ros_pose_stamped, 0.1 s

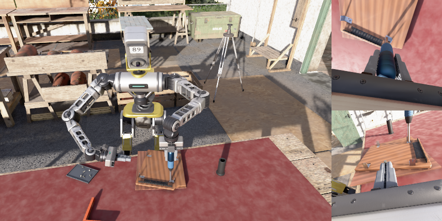R 445 -37 78, -3 98 -19, 100 3 0, 2. L 548 194 185, -1 1 -100, -2 100 1, 32. Base. Camera 1407 168 1005, -85 0 -53, 0 100 0
right_pose: {position: {x: 0.4449, y: -0.0368, z: 0.0782}, orientation: {x: -0.538, y: -0.554, z: -0.443, w: 0.455}}
right_gripper: {position: 0.0016}
left_pose: {position: {x: 0.5475, y: 0.1938, z: 0.1845}, orientation: {x: 0.012, y: -1.000, z: -0.003, w: 0.006}}
left_gripper: {position: 0.0324}
base: {forward: 0.0000, left: 0.0000, turn_left: 0.000}

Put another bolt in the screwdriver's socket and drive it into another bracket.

right_pose: {position: {x: 0.4451, y: -0.0367, z: 0.0781}, orientation: {x: -0.538, y: -0.554, z: -0.443, w: 0.456}}
right_gripper: {position: 0.0004}
left_pose: {position: {x: 0.5477, y: 0.1948, z: 0.1805}, orientation: {x: 0.012, y: -1.000, z: -0.004, w: 0.004}}
left_gripper: {position: 0.0224}
